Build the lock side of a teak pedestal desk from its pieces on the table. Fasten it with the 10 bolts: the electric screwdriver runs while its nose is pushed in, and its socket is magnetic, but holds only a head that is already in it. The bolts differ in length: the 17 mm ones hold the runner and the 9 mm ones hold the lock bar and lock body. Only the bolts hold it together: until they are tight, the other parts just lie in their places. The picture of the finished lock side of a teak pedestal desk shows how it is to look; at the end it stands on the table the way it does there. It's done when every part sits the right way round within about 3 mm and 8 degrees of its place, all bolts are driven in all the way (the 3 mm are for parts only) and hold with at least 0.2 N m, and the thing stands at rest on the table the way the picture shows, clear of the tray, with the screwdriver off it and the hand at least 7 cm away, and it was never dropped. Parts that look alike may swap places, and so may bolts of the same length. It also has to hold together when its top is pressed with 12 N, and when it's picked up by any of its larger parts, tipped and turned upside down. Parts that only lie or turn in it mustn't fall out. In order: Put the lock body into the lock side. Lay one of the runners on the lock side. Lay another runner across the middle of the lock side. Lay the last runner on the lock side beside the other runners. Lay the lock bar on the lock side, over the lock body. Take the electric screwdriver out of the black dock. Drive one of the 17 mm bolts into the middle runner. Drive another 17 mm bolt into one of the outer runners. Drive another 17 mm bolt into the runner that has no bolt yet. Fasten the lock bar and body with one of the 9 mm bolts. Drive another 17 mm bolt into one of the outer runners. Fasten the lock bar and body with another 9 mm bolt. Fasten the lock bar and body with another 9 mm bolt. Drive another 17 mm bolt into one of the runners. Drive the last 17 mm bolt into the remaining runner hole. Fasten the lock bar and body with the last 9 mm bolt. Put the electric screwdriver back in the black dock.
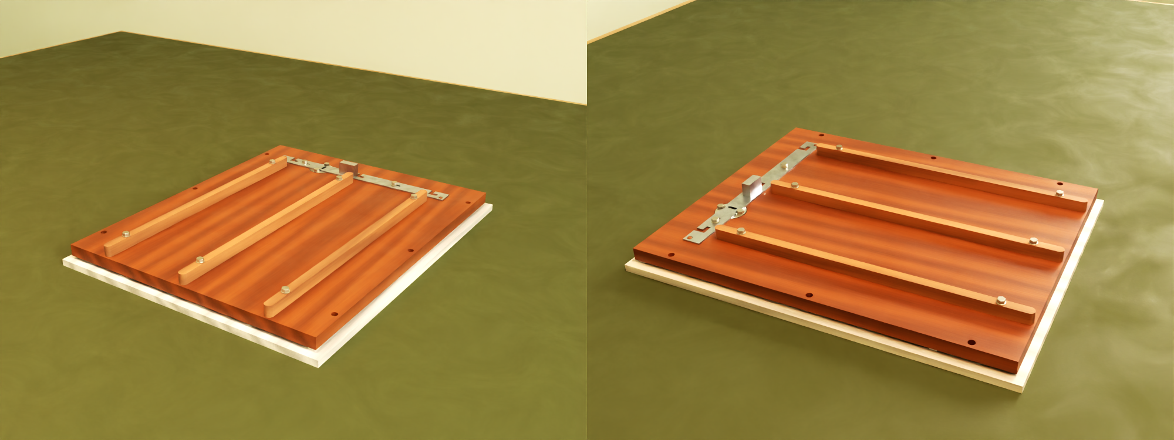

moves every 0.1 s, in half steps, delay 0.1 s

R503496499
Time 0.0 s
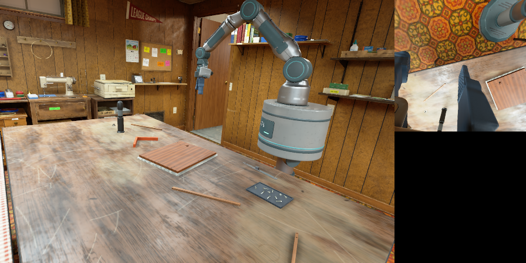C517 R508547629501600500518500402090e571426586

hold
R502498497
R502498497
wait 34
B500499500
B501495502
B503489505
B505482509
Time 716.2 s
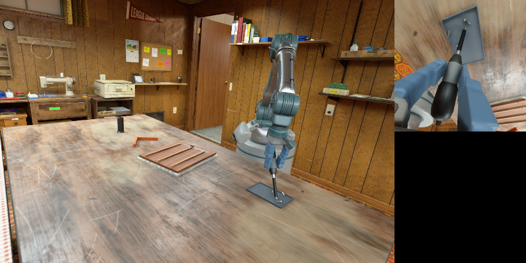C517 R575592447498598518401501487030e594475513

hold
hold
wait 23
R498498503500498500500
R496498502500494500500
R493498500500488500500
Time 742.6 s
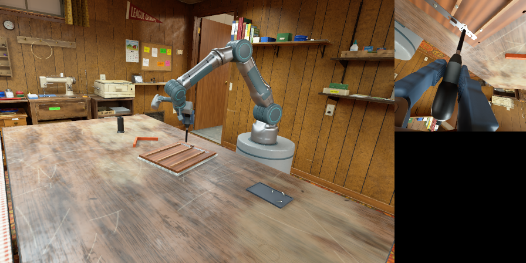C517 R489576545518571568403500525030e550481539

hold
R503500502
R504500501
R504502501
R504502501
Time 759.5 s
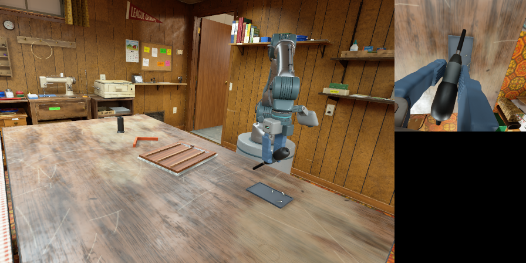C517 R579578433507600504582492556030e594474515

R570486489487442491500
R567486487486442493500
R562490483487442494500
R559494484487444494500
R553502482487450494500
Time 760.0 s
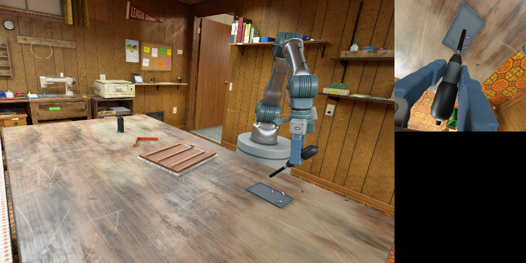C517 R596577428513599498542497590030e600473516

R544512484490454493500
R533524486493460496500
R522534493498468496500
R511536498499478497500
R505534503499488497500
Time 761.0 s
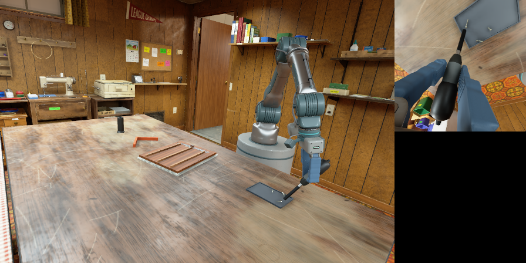C517 R604590425519598499508500600030e600478508

hold
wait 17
R498496503
R496496502
R493496503
R493496503
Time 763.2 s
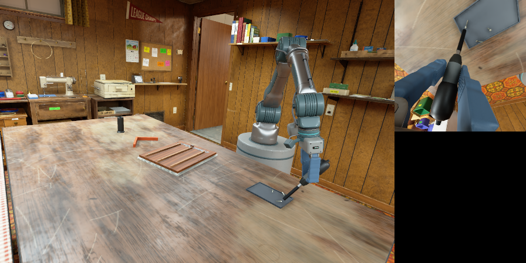C517 R603590425519598499508500600030e600478508

R493498503
R495500504
R498500503
R498500503
R498498503499500502500
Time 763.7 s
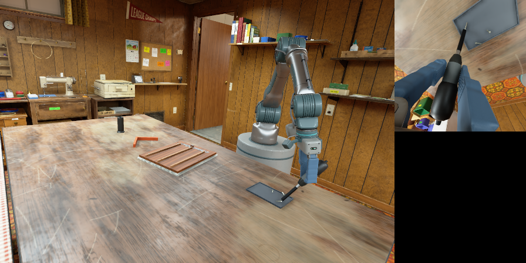C517 R602591425519598499508500600030e600478508

R498498503
R499498504
R498500503
R498500503
hold
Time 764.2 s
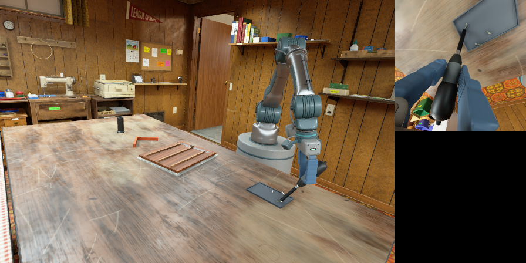C517 R601592426518598499508500600030e600478508

R499498504
hold
R499498502
R501496503
hold
hold
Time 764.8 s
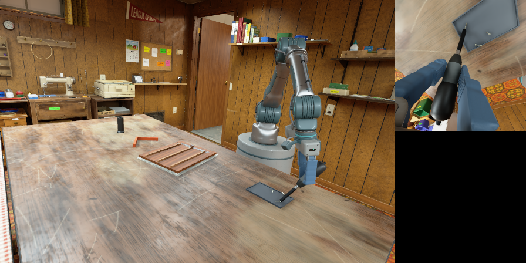C517 R601592426518598499508500600030e600478508

hold
hold
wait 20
R499496504499496497500
R499498509499492497500
R498498513498484499500
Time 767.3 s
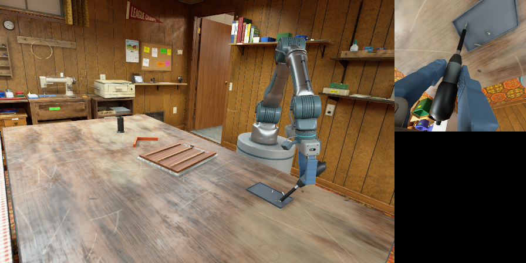C517 R601592426519598499506500600030e599478508

R498498518500478500500
R497496522501474498500
R495496526501470498500
R492498526500466500500
R492498526500466500500
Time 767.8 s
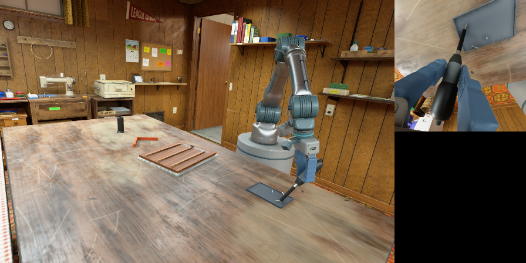C517 R600592431518598503484500599030e599477509

R491496525501466498500
R489496524501468498500
R487498523500468500500
R486498524500466500500
R484496523500466500500
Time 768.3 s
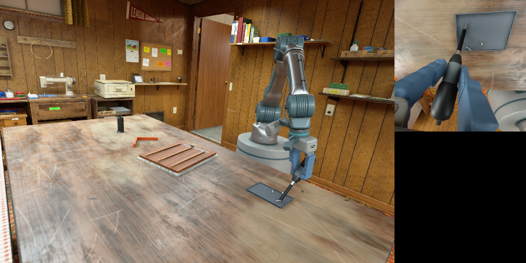C517 R597592437516598508453500588030e598476511

R484496520501468498500
R482498519501468498500
R481498518500466500500
R481496518500466500500
R483496515502470501500
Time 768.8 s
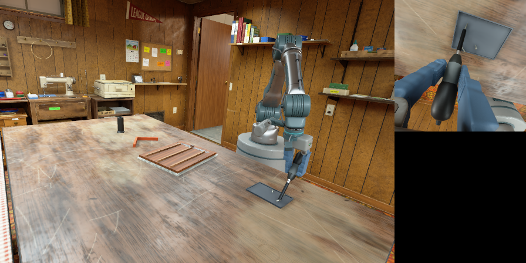C517 R593592441514598512431501572030e597476512

R489496509502480501500
hold
hold
R501496503
hold
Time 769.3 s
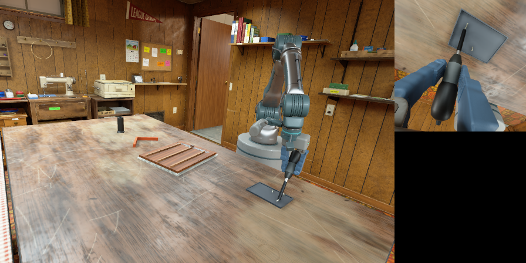C517 R591592442511598514423500563030e597476512

hold
hold
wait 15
R502496504
R504496505498502503500
R508496506496502507500
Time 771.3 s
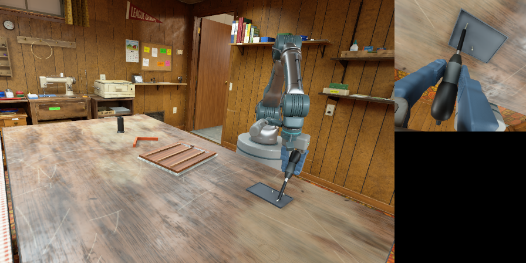C517 R591592443511598514423499564030e597476512

R513500506492504512500
R513504509490504515500
R512504511490504515500
R512504511488504514500
R512508511489506512500
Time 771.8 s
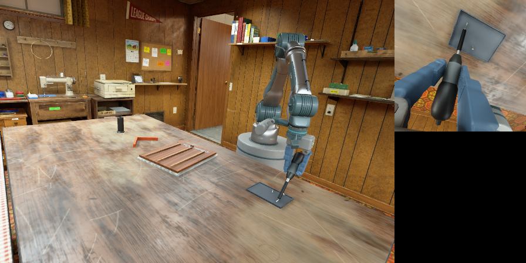C517 R594594444498600505426495567030e602472516

R512508511488506511500
R511508509486506510500
R511506509483504511500
R511506509484506509500
R512506508484506506500
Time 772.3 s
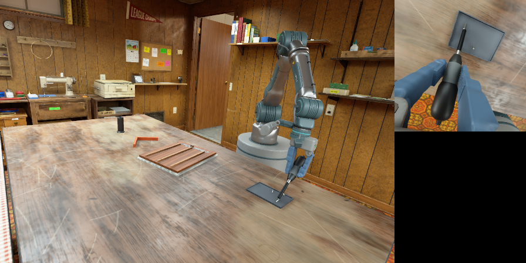C517 R597597446489599493430497572030e606470521

R509506508485506504500
R506502506488504504500
hold
R501498503
hold
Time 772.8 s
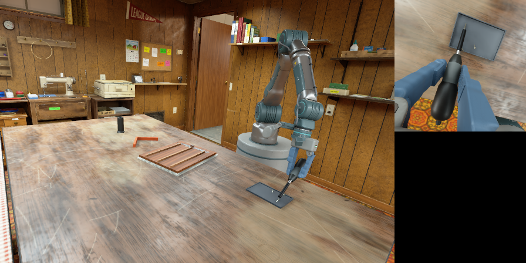C517 R598598447486598486432501573030e607468524

R501496503
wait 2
R499498502
R499500502
R499500502
R502500501
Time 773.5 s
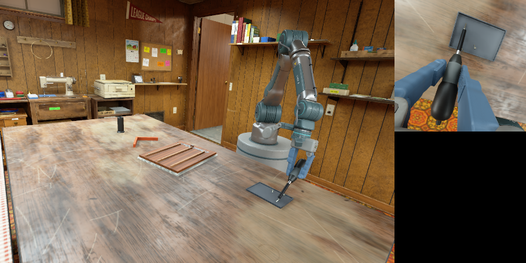C517 R598599446486598486432501573030e607469523

hold
R502498501
R499498502
hold
R497498501
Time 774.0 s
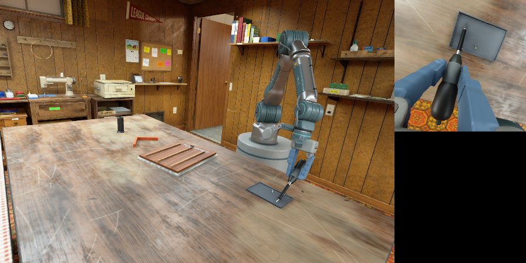C517 R598600446486598487432501573030e607469522

R499498502
R499500502
hold
R501494503
hold
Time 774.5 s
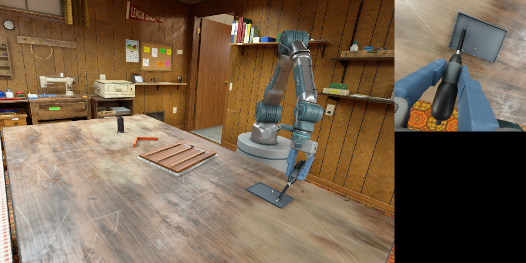C517 R598600446486598486432501573030e607469522

hold
hold
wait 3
R502496501
R500498500
R498498499
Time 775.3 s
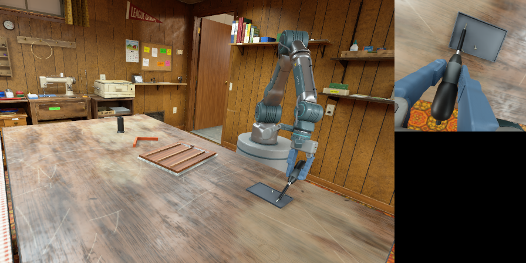C517 R598600446486598486432501573030e607469522

R496498499
R494496498
R493496496
R492498494
R492498494
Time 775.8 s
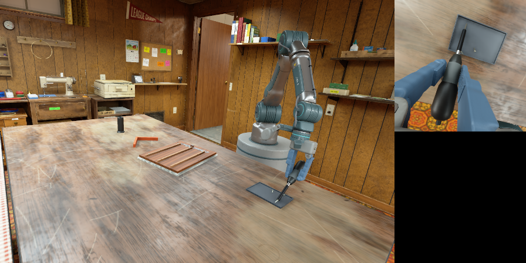C517 R596600444486598486432501573030e606470521

R492498497
R495496497
R497496498
R497496498
hold
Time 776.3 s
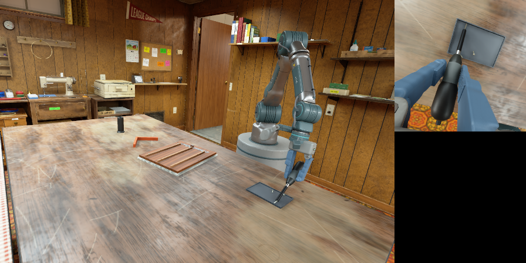C517 R595600443486598486432501573030e606470520

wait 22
R499498502
hold
hold
hold
hold
hold
hold
hold
R499496502
R499494502
hold
R499494502
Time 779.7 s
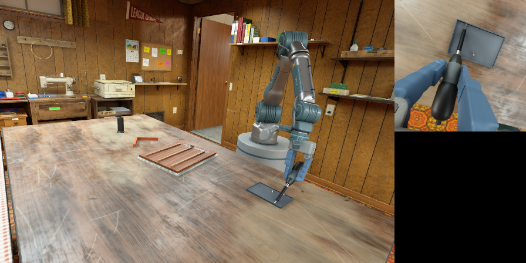C517 R594600443487598487432501573030e605470520

hold
hold
R499494502496500502500
R499496502495500504500
R502498501494500506500
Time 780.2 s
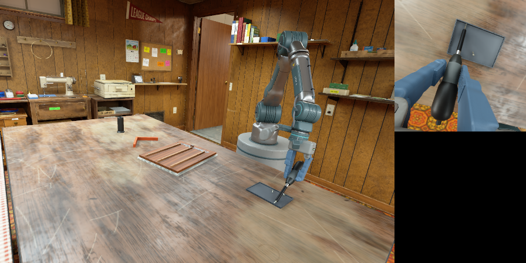C517 R594600443486598486432501573030e606470520

R502500501494500506500
R500498500494500506500
R499498502494500506500
R499498502493500507500
R499500502493502507500
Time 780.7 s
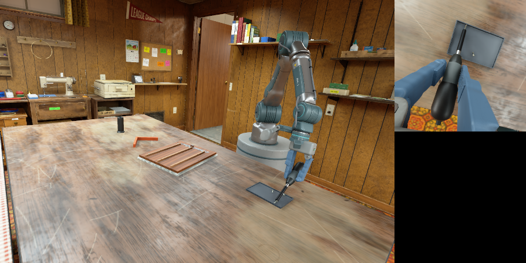C517 R595601443483597483431501573030e607470521

R500498500494502506500
hold
R497494501
hold
hold
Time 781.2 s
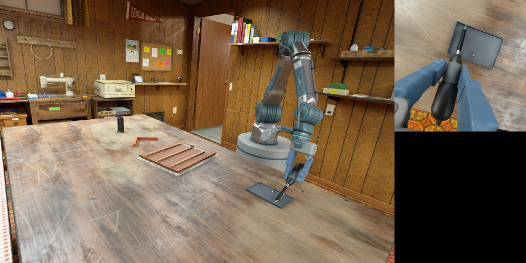C517 R595601443480596480432501573030e607469521

hold
hold
hold
hold
R500494500
hold
